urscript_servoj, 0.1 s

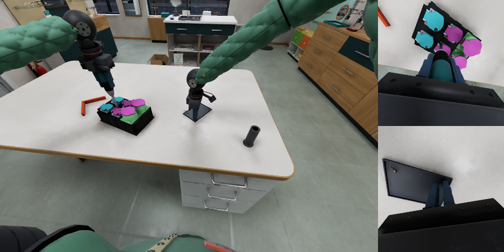R joints 122 8 -139 105 -60 45 168, 709 45 25, 0 -1 -100, -99 13 0, 11. L joints 97 73 -84 117 96 -100 44, 650 434 215, 0 1 -100, 0 -100 -1, 36. Torso joints 524. Base. Camera 141 14 525, 69 8 -72, 12 -99 0
servoj([2.1319, 0.1337, -2.4223, 1.8255, -1.0490, 0.7879, 2.9237]) # right
rq_move(230) # right
servoj([1.6895, 1.2680, -1.4742, 2.0359, 1.6827, -1.7408, 0.7744]) # left
rq_move(172) # left
set_torso([0.524])
set_base([0.000, 0.000, 0.0000])

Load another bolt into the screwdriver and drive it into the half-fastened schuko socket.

servoj([1.6857, 1.2693, -1.4761, 2.0361, 1.6820, -1.7354, 0.7730]) # left
rq_move(186) # left
set_base([0.000, 0.000, 0.0001])
